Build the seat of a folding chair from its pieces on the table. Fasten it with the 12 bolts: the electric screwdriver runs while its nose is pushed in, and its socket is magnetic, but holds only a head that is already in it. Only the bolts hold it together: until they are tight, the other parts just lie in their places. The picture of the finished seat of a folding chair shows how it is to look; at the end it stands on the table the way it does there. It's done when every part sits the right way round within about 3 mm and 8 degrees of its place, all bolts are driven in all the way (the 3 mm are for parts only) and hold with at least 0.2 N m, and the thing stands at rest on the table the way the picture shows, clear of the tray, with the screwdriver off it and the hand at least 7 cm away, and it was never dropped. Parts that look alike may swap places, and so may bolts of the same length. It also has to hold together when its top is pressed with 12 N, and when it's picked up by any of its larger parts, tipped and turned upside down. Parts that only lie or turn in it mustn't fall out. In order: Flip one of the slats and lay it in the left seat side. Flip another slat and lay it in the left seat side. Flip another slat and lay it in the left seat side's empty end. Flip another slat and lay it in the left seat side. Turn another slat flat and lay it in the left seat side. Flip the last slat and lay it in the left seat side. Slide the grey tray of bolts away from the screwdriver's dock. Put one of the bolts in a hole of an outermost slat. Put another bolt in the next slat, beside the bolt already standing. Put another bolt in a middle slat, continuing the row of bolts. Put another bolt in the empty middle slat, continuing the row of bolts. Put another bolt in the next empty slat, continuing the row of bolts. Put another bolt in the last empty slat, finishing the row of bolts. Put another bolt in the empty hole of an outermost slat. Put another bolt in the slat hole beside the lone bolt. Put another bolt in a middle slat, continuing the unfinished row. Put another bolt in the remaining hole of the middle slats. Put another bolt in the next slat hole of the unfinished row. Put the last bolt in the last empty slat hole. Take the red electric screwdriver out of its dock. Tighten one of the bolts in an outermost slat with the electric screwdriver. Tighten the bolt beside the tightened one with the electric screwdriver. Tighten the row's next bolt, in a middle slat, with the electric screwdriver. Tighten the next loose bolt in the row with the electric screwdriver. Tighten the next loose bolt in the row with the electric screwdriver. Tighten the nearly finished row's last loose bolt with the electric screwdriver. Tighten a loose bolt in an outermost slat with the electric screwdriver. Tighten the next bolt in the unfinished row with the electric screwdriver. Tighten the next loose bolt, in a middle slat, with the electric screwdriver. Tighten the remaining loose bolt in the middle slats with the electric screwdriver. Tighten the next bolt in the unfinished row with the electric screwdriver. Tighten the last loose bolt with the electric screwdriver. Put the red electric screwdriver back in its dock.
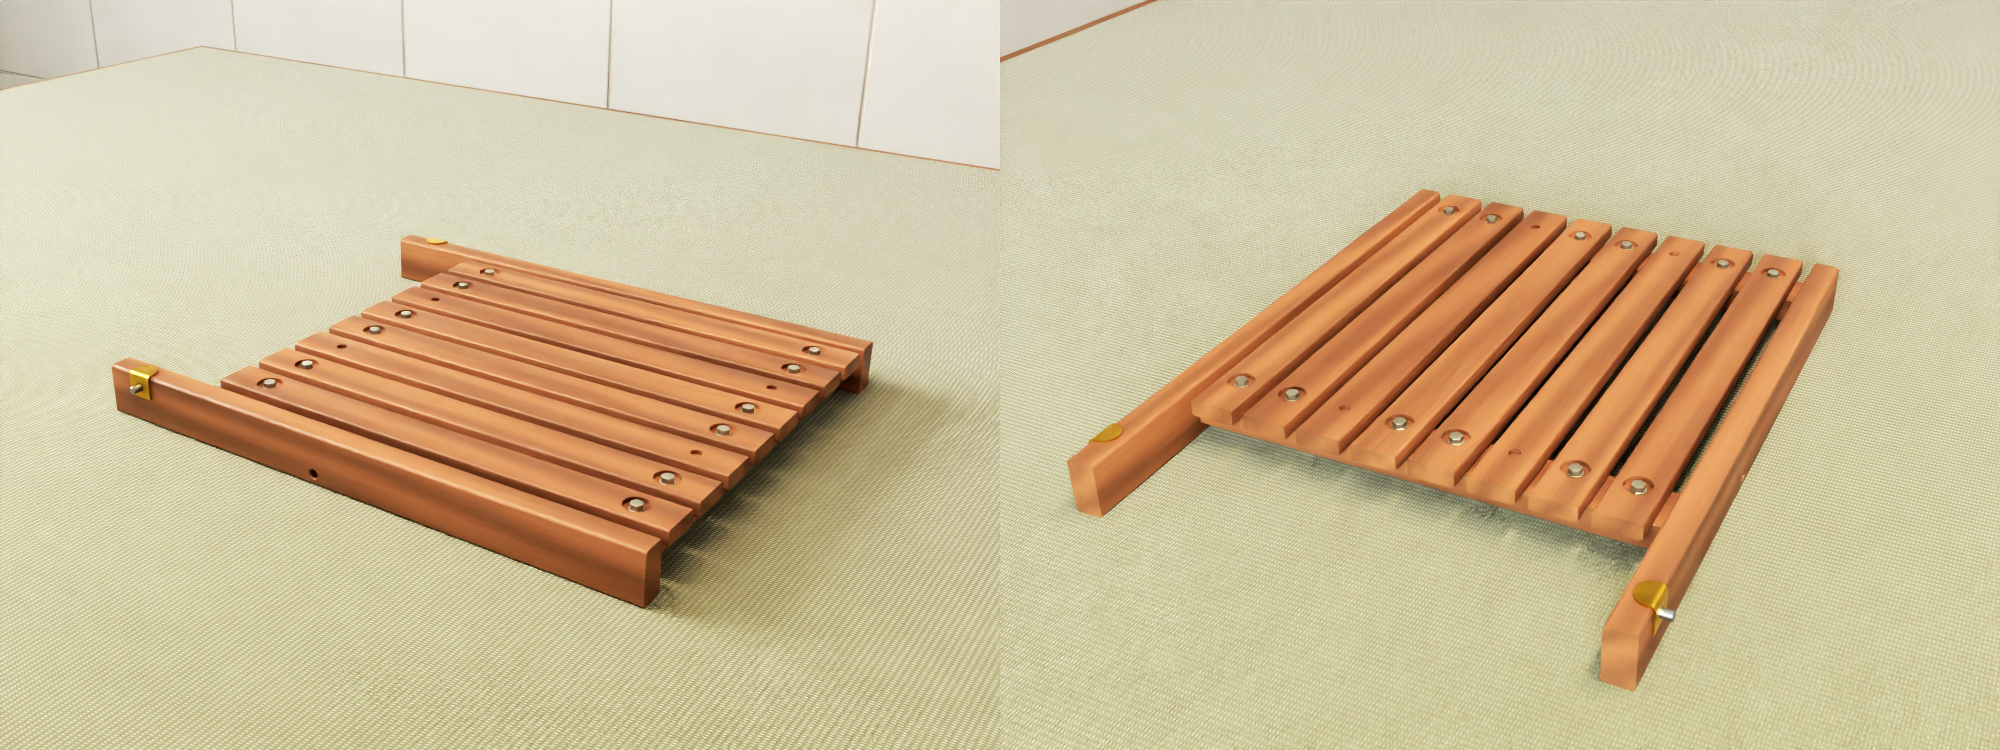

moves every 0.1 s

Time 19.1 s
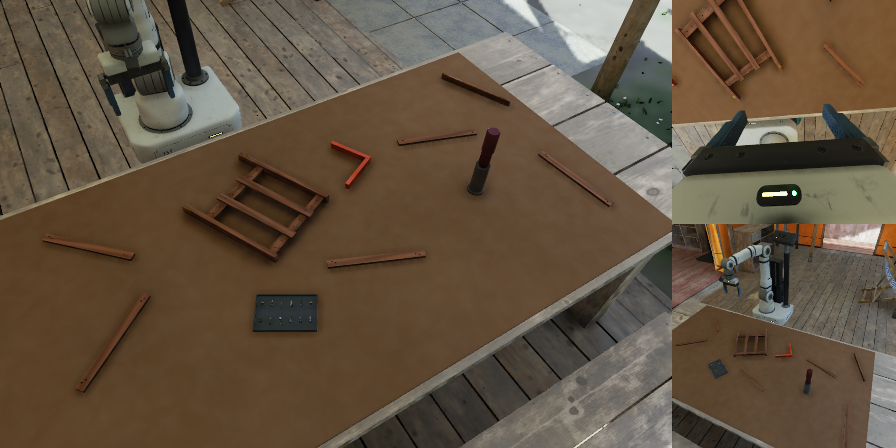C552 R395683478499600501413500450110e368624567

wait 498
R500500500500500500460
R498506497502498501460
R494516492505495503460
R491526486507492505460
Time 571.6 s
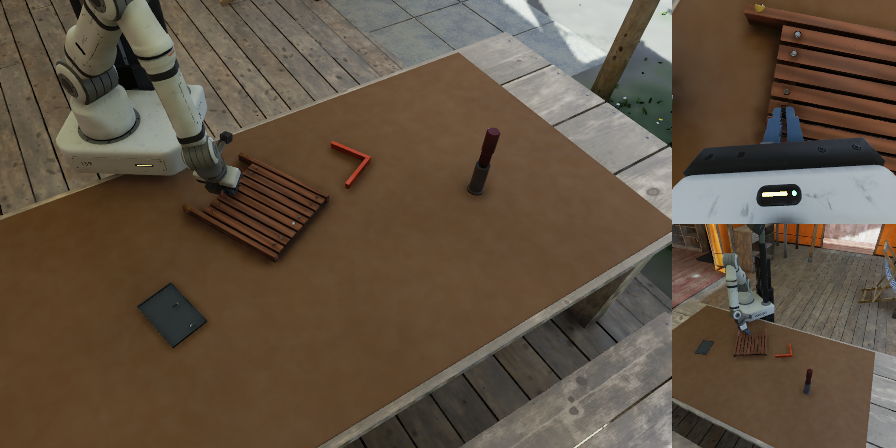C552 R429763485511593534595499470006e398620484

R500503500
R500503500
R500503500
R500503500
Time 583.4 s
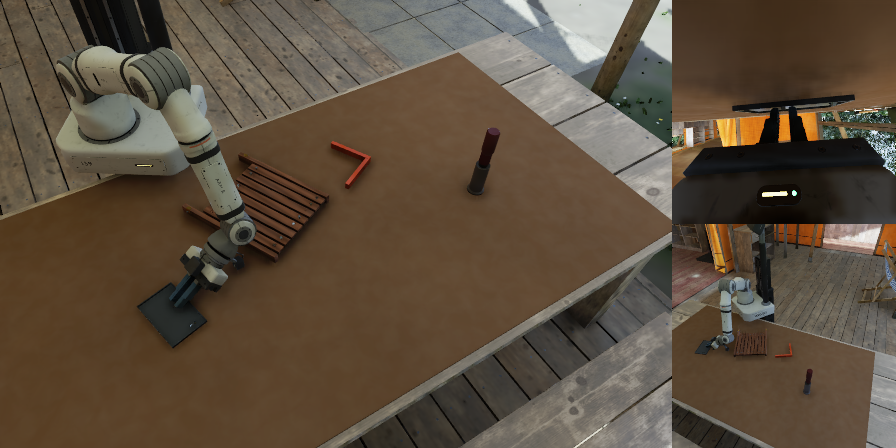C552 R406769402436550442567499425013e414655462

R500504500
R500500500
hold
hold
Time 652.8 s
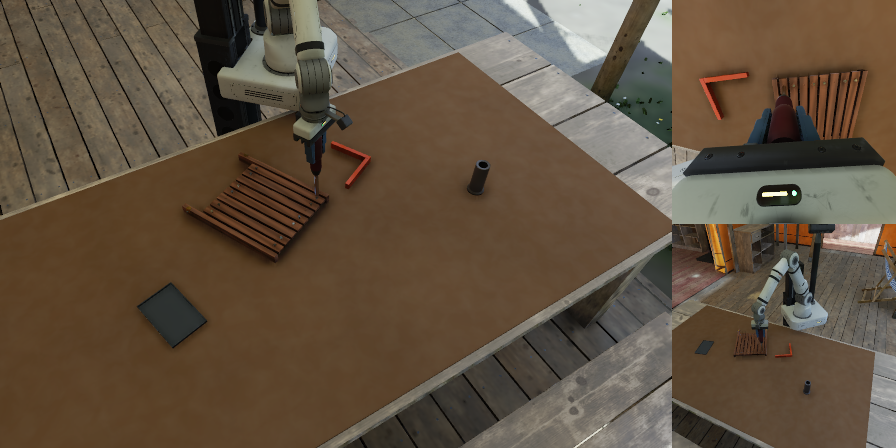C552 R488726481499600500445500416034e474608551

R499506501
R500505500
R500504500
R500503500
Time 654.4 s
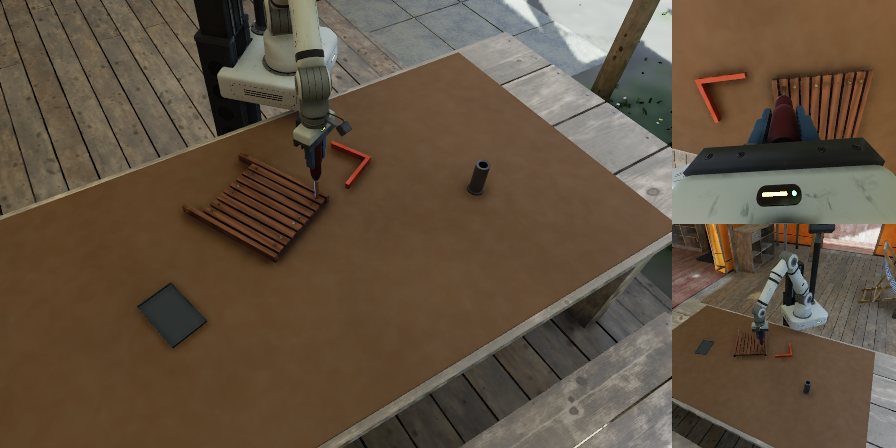C552 R488730481499600500445500416034e474609548

hold
R500504500
R500505500
R500505500
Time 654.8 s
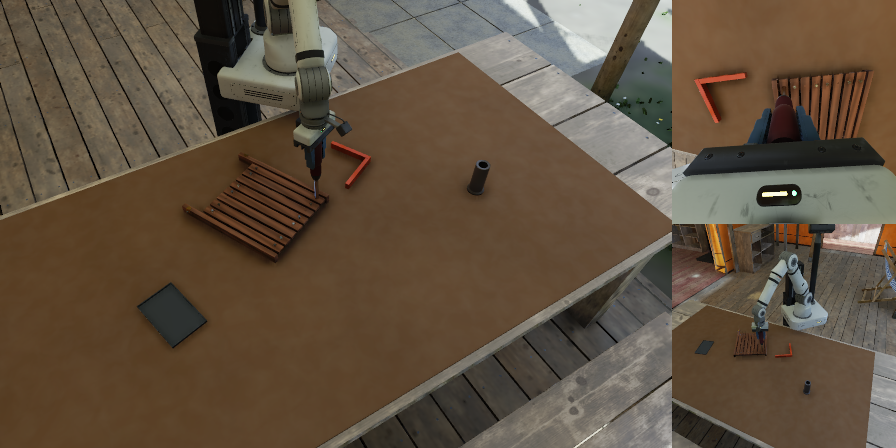C552 R488730481499600500445500416034e474609548

R500505500
hold
R500505500
hold
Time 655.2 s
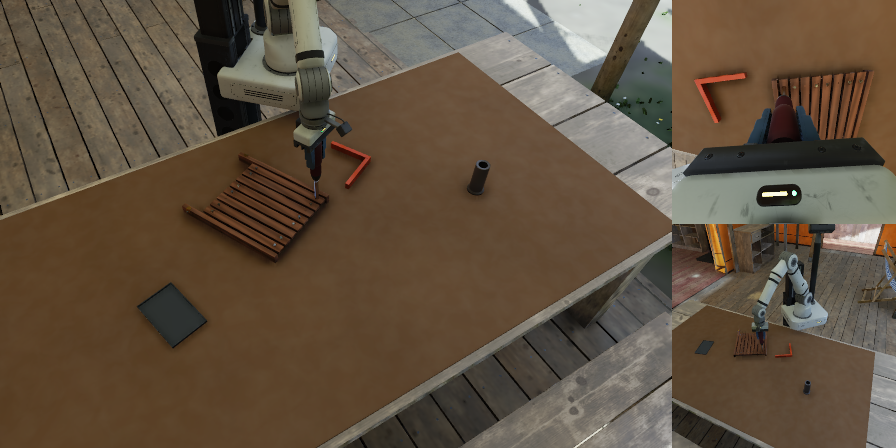C552 R488731481499600500445500416034e474609548

R500506500
hold
hold
R500505500
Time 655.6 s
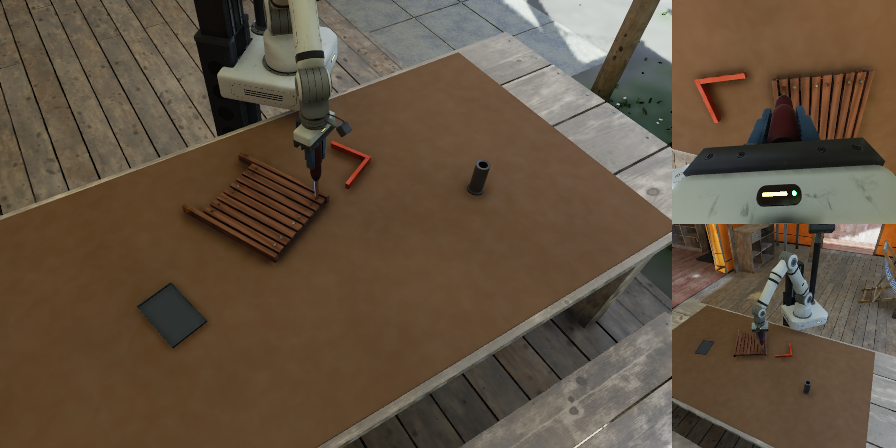C552 R488731481499600500445500416034e474609548

hold
hold
R500505500
R500506500
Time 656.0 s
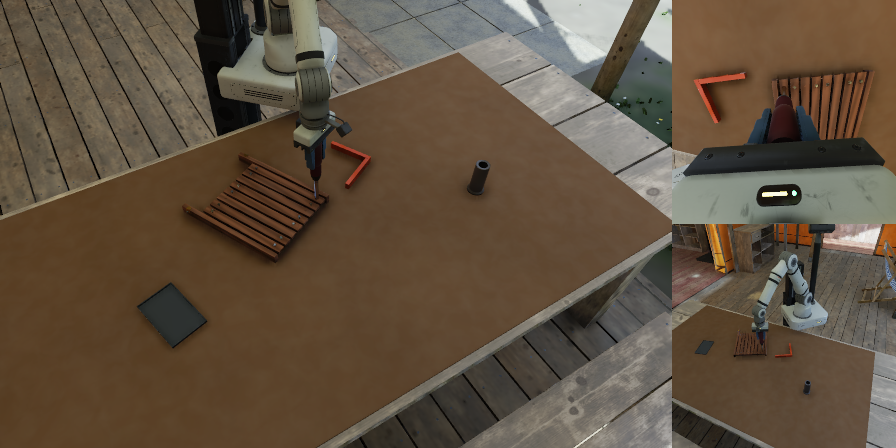C552 R488731481499600500445500416034e474609548

hold
hold
hold
hold
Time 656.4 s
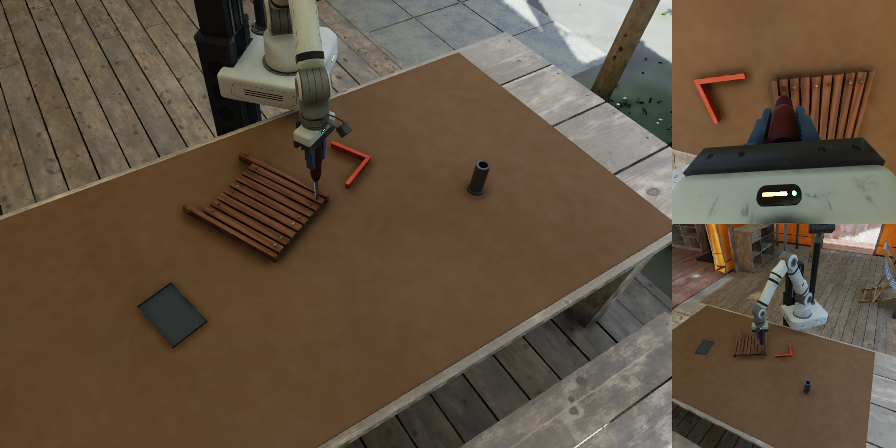C552 R488731481499600500445500416034e475610548

hold
hold
hold
R500506500
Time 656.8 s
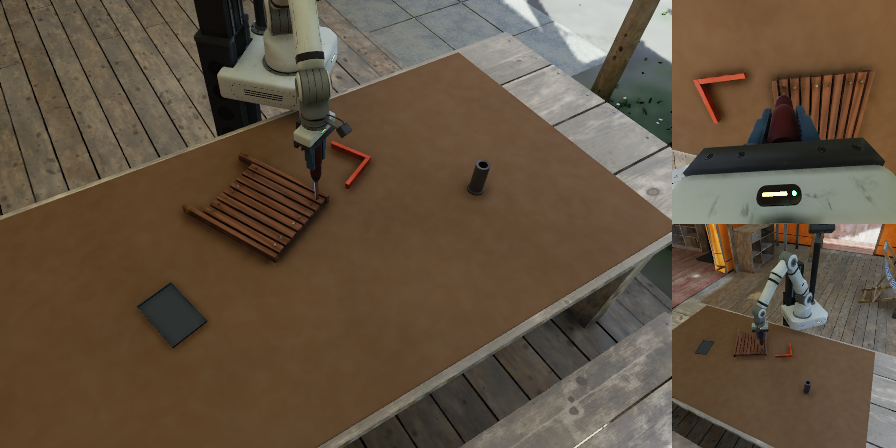C552 R488731481499600500445500416034e475610548

hold
hold
hold
R500506500500501500500
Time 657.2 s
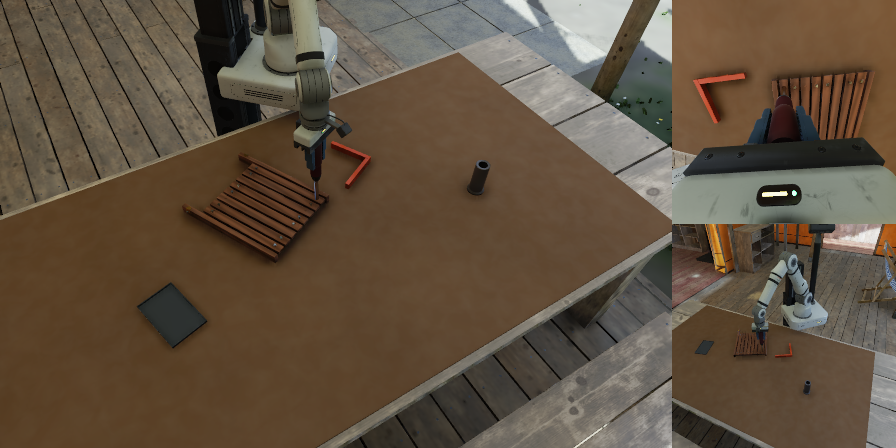C552 R488731481499600500445500416034e475610548

hold
hold
hold
R499505500
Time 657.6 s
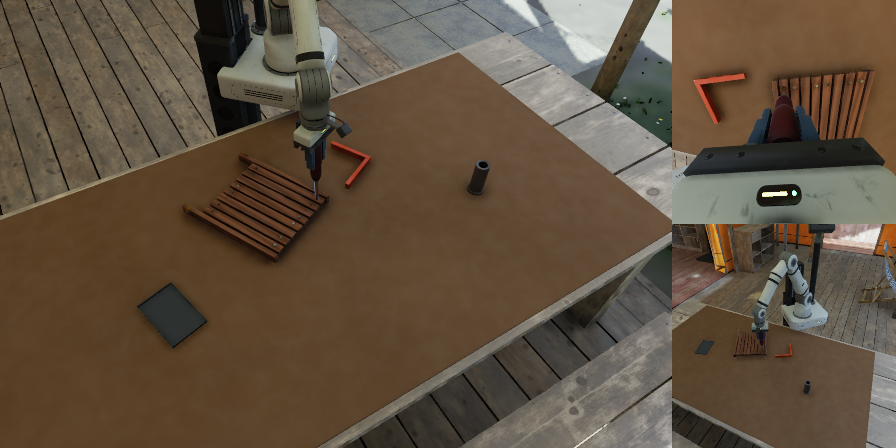C552 R488731481499600501445500417034e475610548

R497503495503500497500
R493501490508500495500
R489501484512500492500
R486502481514500491500
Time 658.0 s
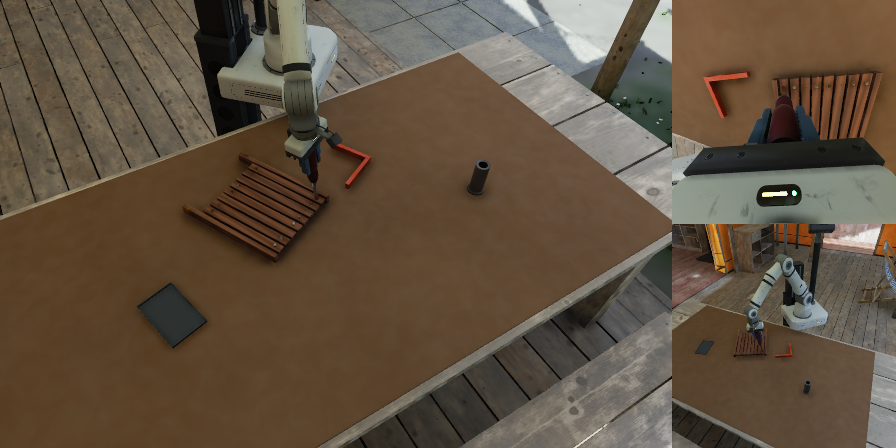C552 R485731476509599515446517418034e472613541

R485504480514500490500
R486505481514500491500
R489504484511500493500
R492502489508500495500
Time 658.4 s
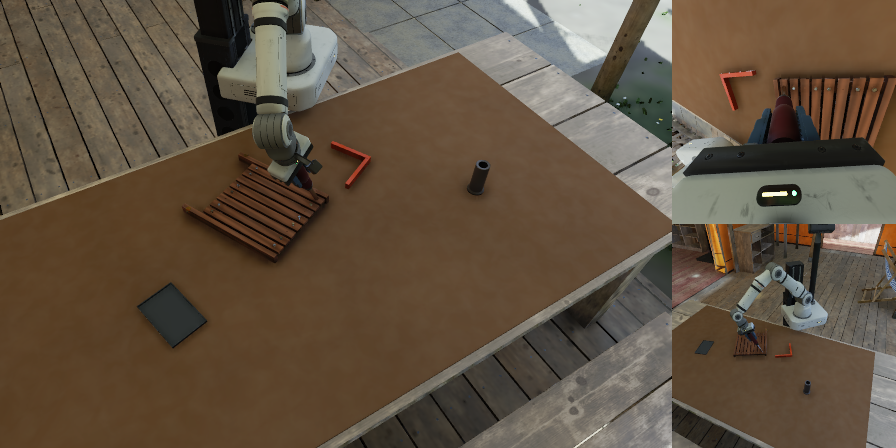C552 R480733469522592533449540424034e466625527

R496497495
R500492499499500501500
R505486503494500505500
R507483506490500507500
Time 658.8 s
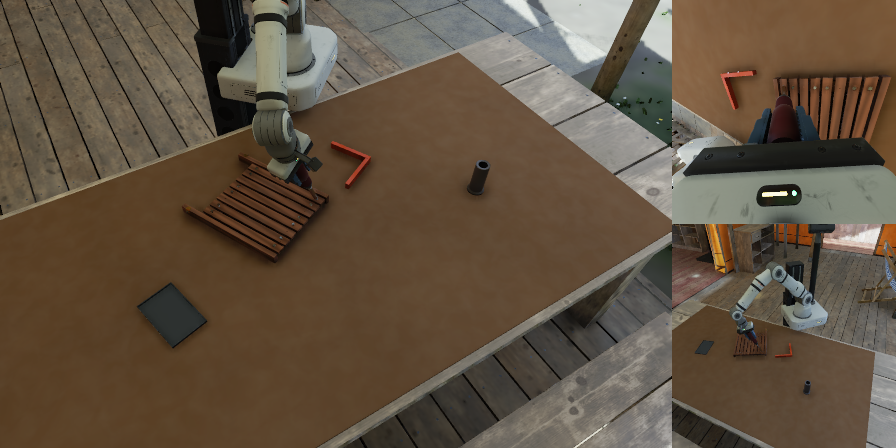C552 R480730469520593532449537423034e466624528

R507484508487500509500
R507487508485500509500
R508491509485500509500
R508495510487500509500
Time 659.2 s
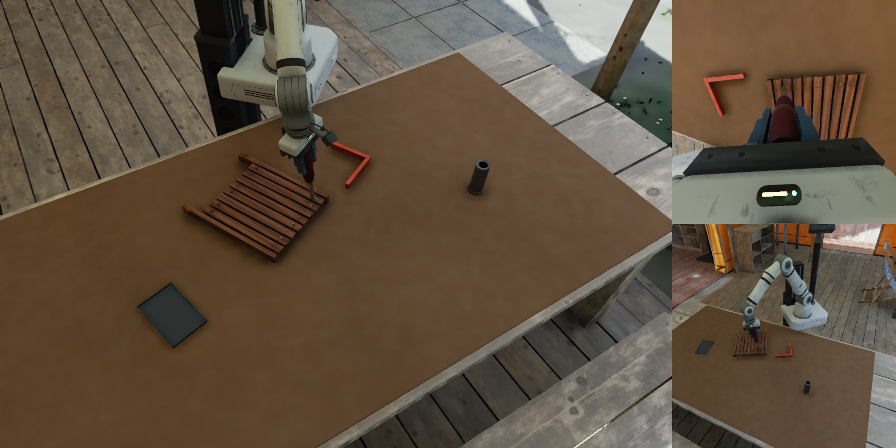C552 R484725473506599509445510417034e470613541

R506497508490500507500
R504498505493500505500
R502499503
hold
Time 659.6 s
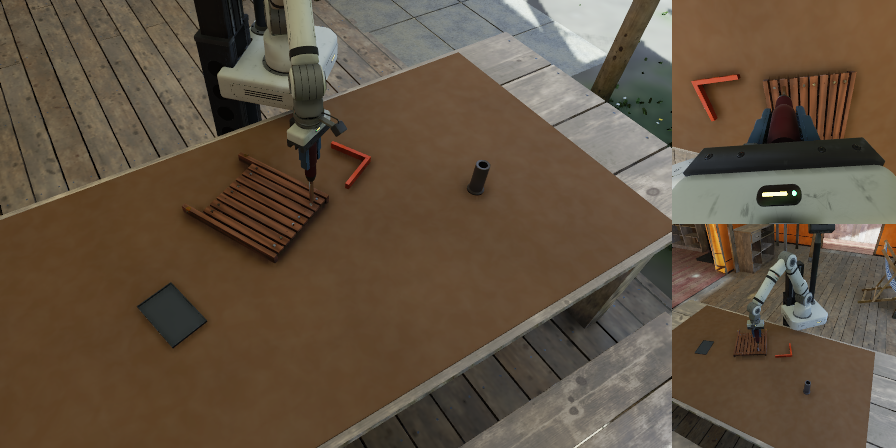C552 R485725475499600500445500417034e473610547

hold
hold
hold
hold
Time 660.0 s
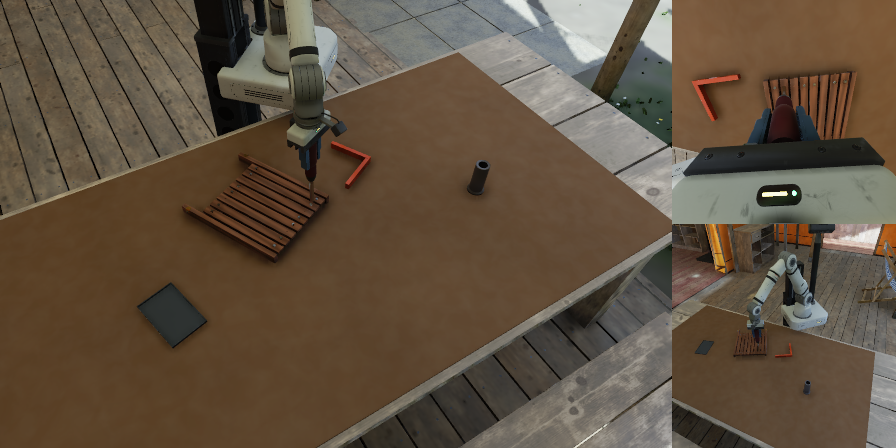C552 R485725475499600500445500417034e473610547

hold
hold
hold
hold
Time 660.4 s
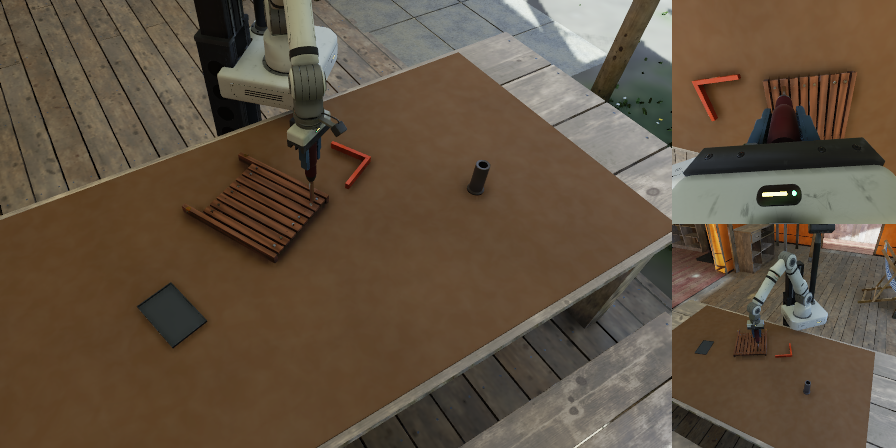C552 R485725475500600501445500417034e473610547

hold
hold
hold
hold
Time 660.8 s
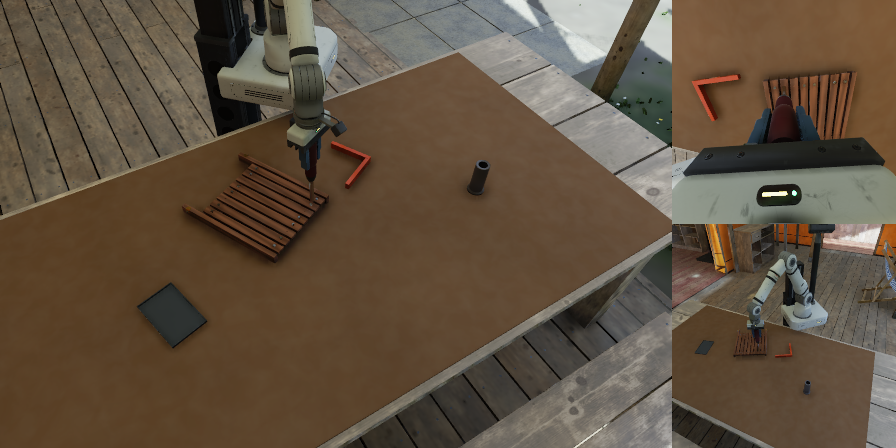C552 R485725475500600501445500417034e473610547

hold
R499499500
R497502501
R496504502
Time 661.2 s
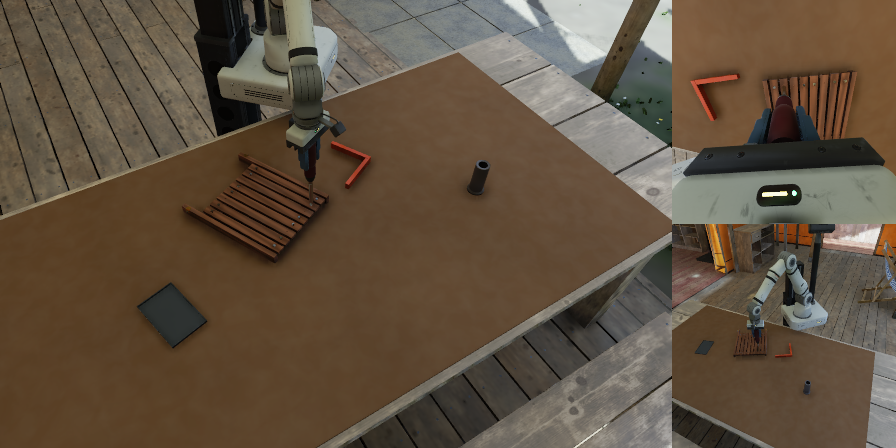C552 R484725475500600500445500417034e473610547

R498505501
R500505500
R500505500
R500504501
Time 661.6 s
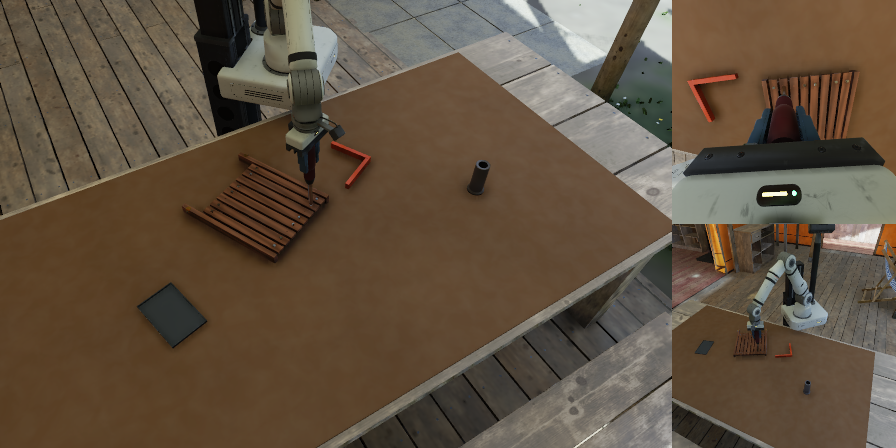C552 R484728475500600501445500417034e473610546

R500503501
R500503500
R500503500
R500504500
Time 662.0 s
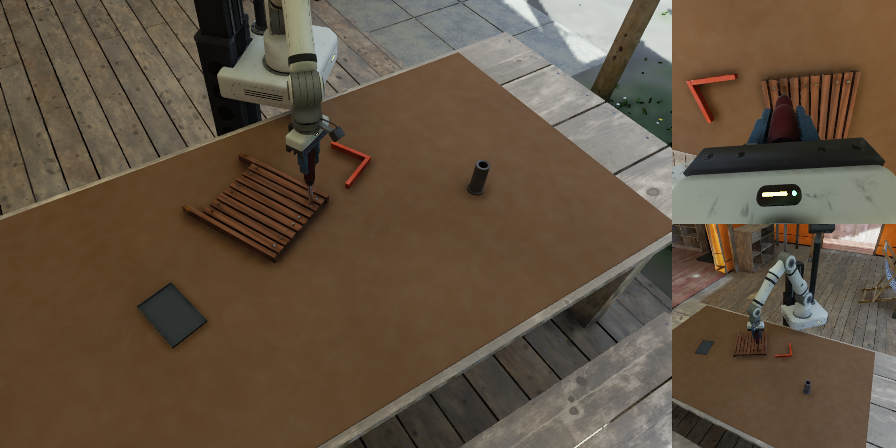C552 R484729475500600500445500417034e473611545

R500505500
R500505500
R500505500
R500504500
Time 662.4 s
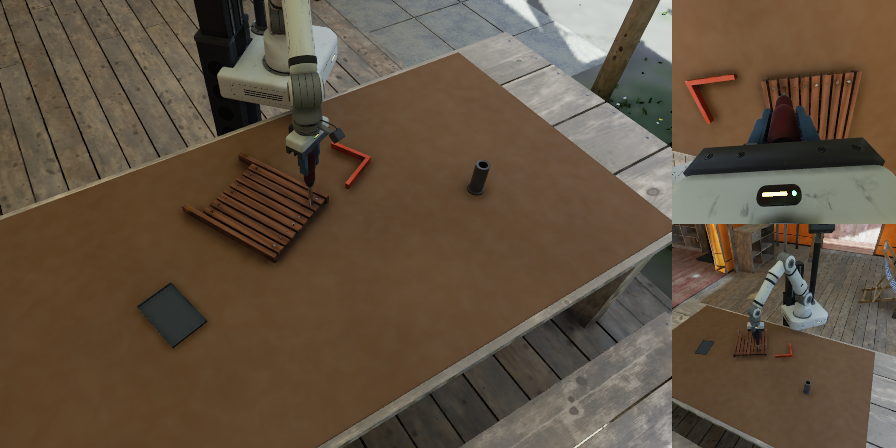C552 R484730475500600501445500417034e473611545

R500504500
hold
hold
hold
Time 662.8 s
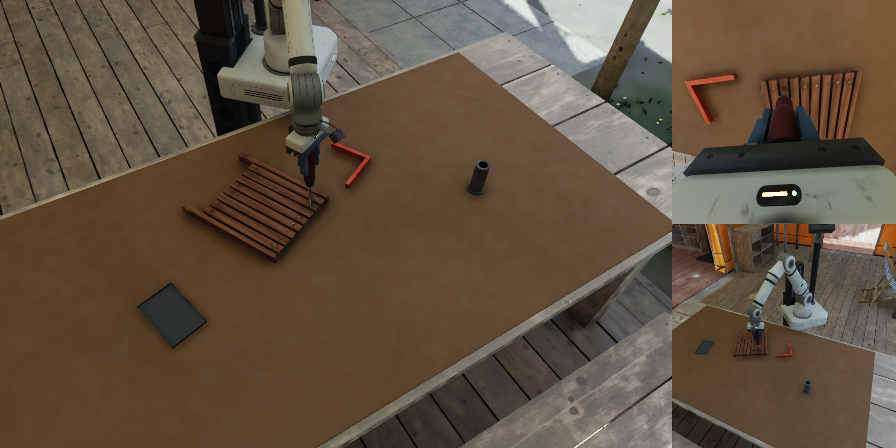C552 R484730475500600501445500417034e473611545

hold
R500504500
hold
R500505500
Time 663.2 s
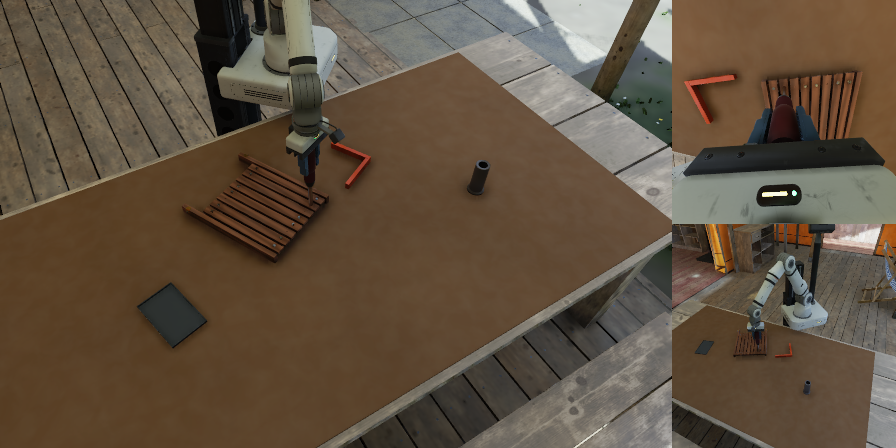C552 R484730475500600501445500417034e473611544

hold
R500505500
R500505500
hold
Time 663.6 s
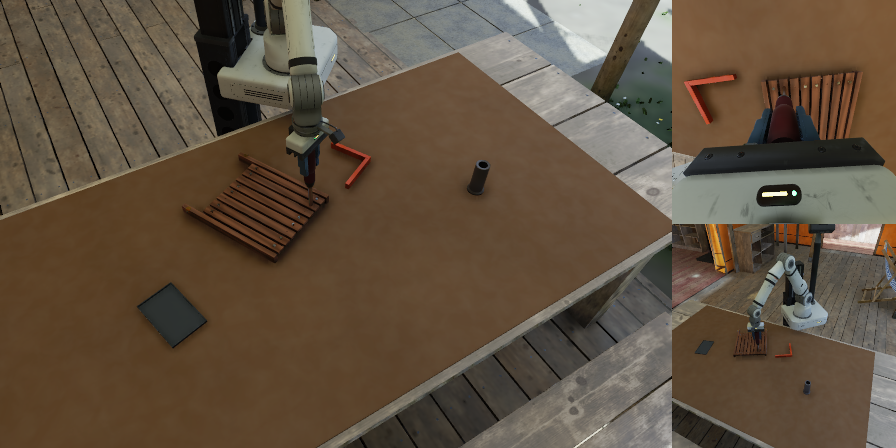C552 R484731475500600500445500417034e473611544

R500506500
hold
hold
hold
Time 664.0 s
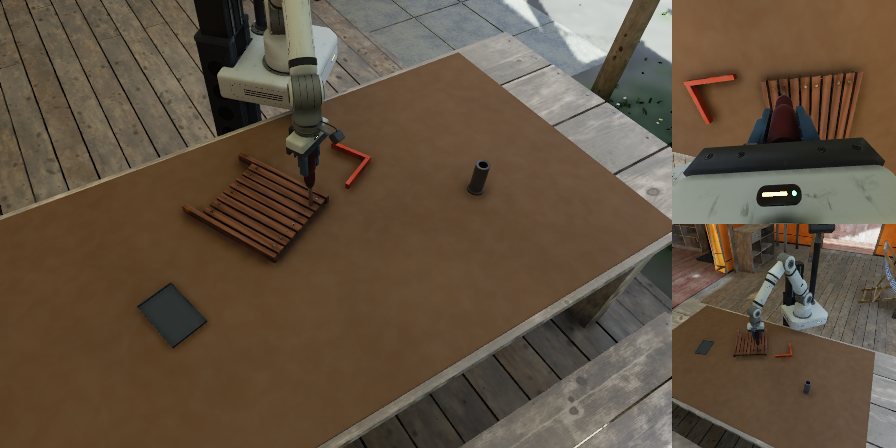C552 R484731475500600501445500417034e473612544

hold
hold
R500506500
hold
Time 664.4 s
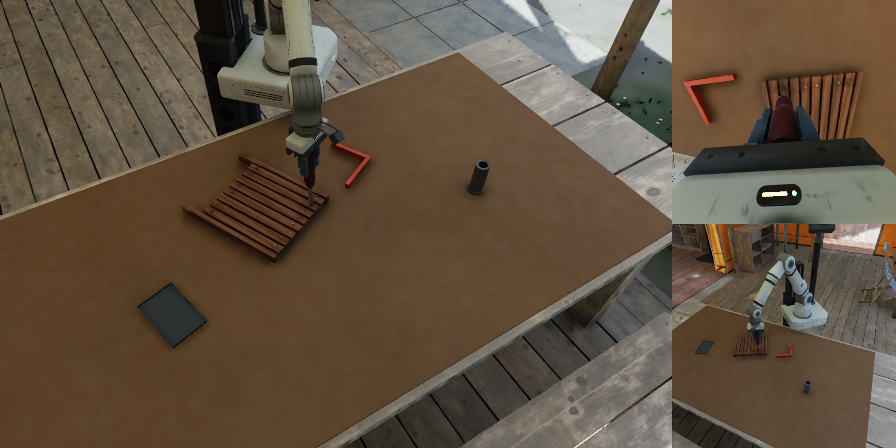C552 R484731475500600500445500417034e473612544

hold
hold
R500506500
hold
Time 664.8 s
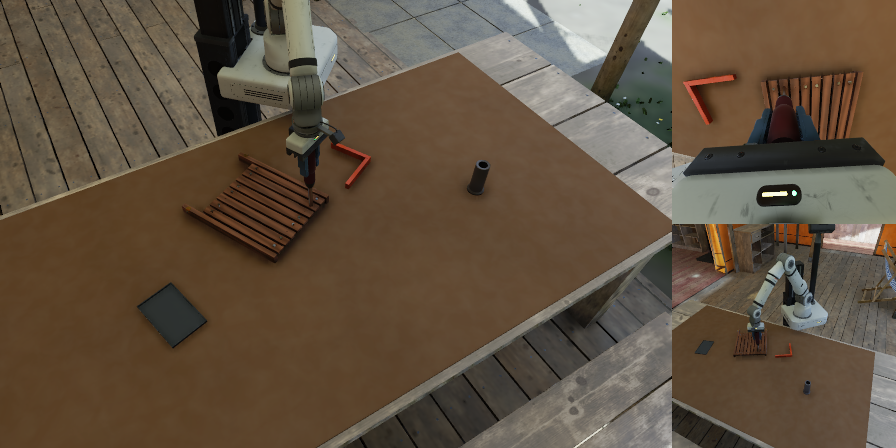C552 R484731475500600501445500417034e473612544

hold
R500506500
hold
hold
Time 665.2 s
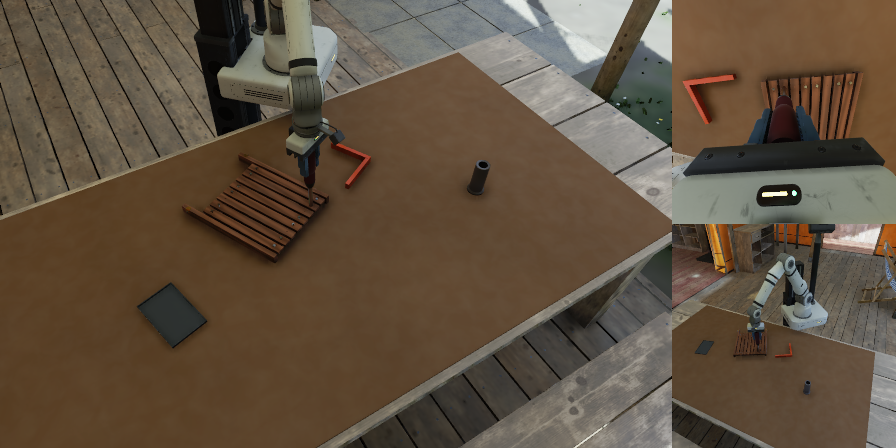C552 R484731475500600501445500416034e473612544

hold
R500506500
hold
hold
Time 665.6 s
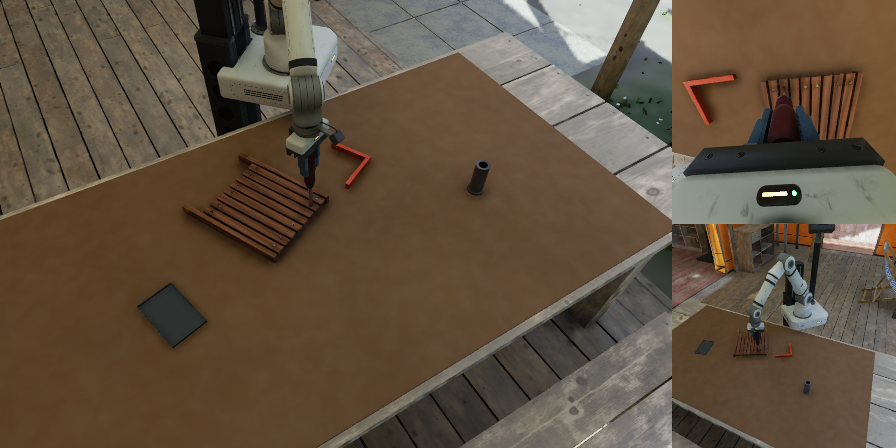C552 R484731475500600501445500417034e473612544

hold
hold
hold
hold
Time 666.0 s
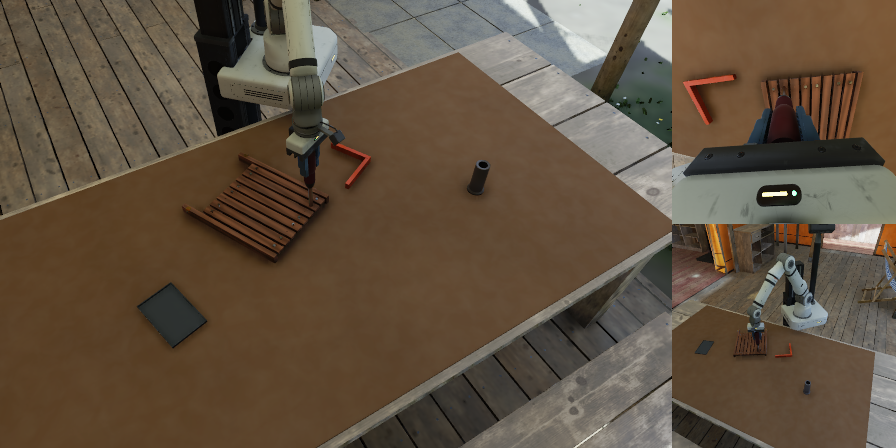C552 R484731475499600501445500417034e473612544

R499506499501500499500
R495503494504500497500
R491501489508500494500
R488502483512500492500
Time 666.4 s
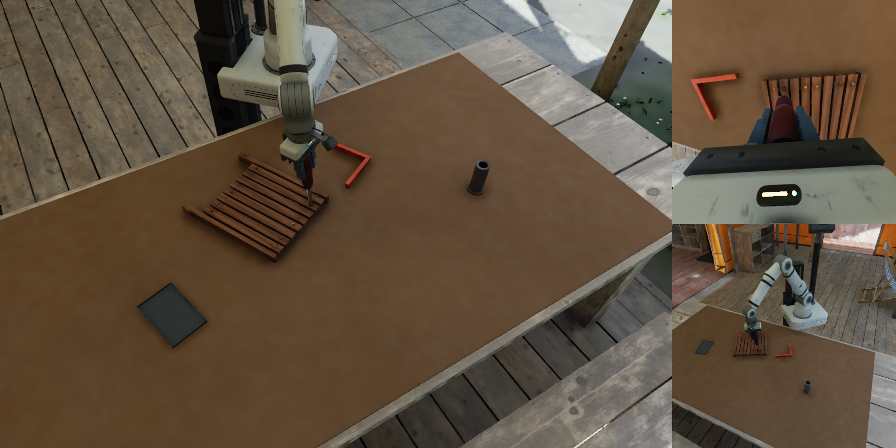C552 R482731472506599510445512417034e471614540

R486504480514500492500
R486506479515500491500
R487507481513500492500
R490506485510500494500
